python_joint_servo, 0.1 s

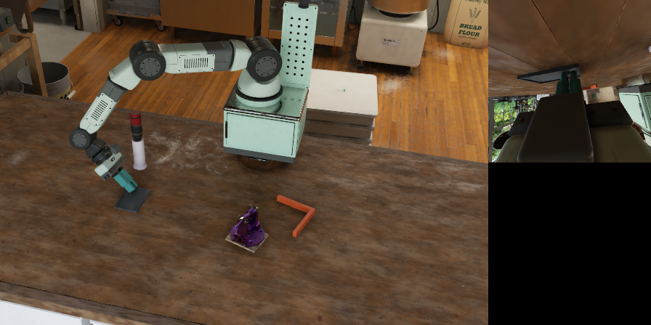R joints 59 78 0 66 26 76 22, 321 -377 23, 8 70 -71, -99 12 0, 6. Camera 1693 292 1228, -79 -17 -59, -23 97 3
arm.servo_j([1.031, 1.360, 0.005, 1.147, 0.457, 1.331, 0.385])
arm.gripper.move(0.006)

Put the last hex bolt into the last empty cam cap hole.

arm.servo_j([1.024, 1.316, 0.002, 1.189, 0.457, 1.331, 0.394])
arm.gripper.move(0.000)
